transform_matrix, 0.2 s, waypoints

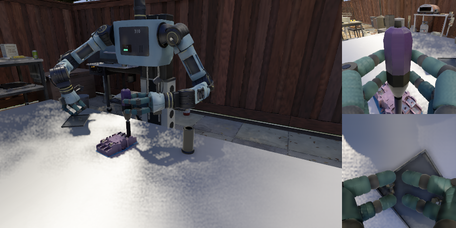R 391 -165 13, -26 -2 -96, -7 100 0, 6, tips 19 -11 109, 19 11 109, -19 12 109, -19 -11 109. L 474 254 158, 67 -74 -4, -74 -67 -1, 27, tips 19 20 130, 19 -23 131, -19 -23 130, -19 20 130. Base. Camera 998 734 375, -82 -47 -34, -50 87 1
right matrix: -0.962 -0.073 -0.262 0.391 -0.071 0.997 -0.018 -0.165 0.262 0.001 -0.965 0.013; gripper: 0.006; thumb: 0.019 -0.011 0.109; index: 0.019 0.011 0.109; middle: -0.019 0.012 0.109; ring: -0.019 -0.011 0.109
left matrix: 0.022 -0.742 0.670 0.474 -0.036 -0.671 -0.741 0.254 0.999 -0.008 -0.041 0.158; gripper: 0.027; thumb: 0.019 0.020 0.130; index: 0.019 -0.023 0.131; middle: -0.019 -0.023 0.130; ring: -0.019 0.020 0.130
base: 0.000 0.000 0.000

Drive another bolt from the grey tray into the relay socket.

right matrix: -0.962 -0.065 -0.264 0.391 -0.062 0.998 -0.019 -0.164 0.264 -0.002 -0.964 0.013; gripper: 0.007; index: 0.019 0.012 0.109; middle: -0.019 0.011 0.109
left matrix: 0.022 -0.742 0.670 0.474 -0.035 -0.671 -0.741 0.254 0.999 -0.007 -0.041 0.156; gripper: 0.012; thumb: 0.019 -0.005 0.120; index: 0.018 0.016 0.110; middle: -0.020 0.015 0.110; ring: -0.020 -0.017 0.108
